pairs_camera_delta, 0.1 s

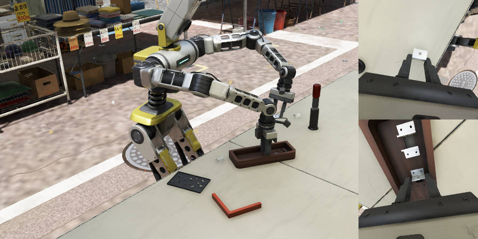R 367 139 1719, 5 90 43, 22 41 -88, 33. L 478 -26 1967, -16 94 30, -83 -29 48, 30. Base. Camera 930, -6 -90 -43

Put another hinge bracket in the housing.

R: position x=+0 y=-8 z=-4 rotation rx=-0.1 ry=+0.0 rz=+0.0 grip=+1 | L: position x=-33 y=-2 z=-35 rotation rx=-10.4 ry=+1.7 rz=+13.7 grip=-6
